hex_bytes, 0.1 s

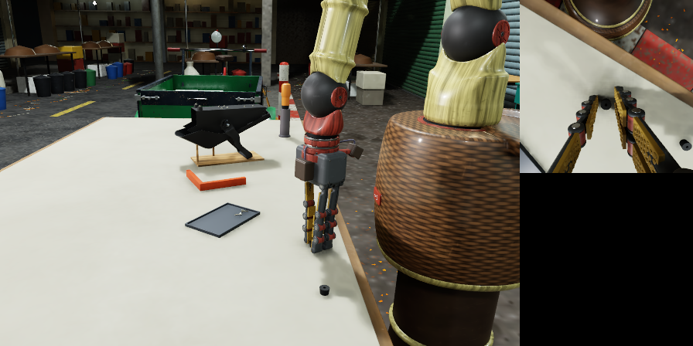R 114 379 752, 0 100 1, 52 0 -85, 26. Base. Camera 400, 0 31 95, 100 -1 0

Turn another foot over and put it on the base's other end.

800800800800807802F05800800800
